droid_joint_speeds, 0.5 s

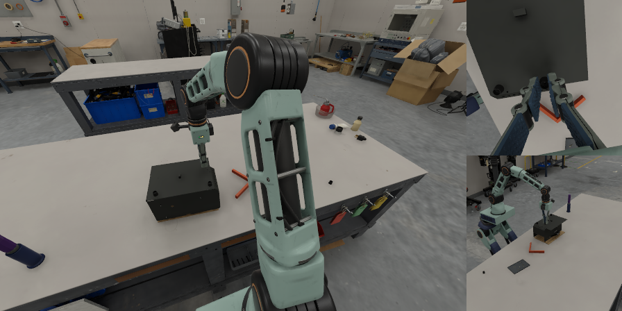R joints 8 29 18 91 -10 62 -76, 550 51 203, 0 0 -100, 100 -1 0, 14. Torso joints 305. Base. Camera 0 108 691, 72 -25 -65, -32 -95 0

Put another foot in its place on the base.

[0.01, 0.01, -0.01, 0.05, 0.00, -0.06, -0.01, 1.00, 0.000, 0.000, 0.000, 0.000]
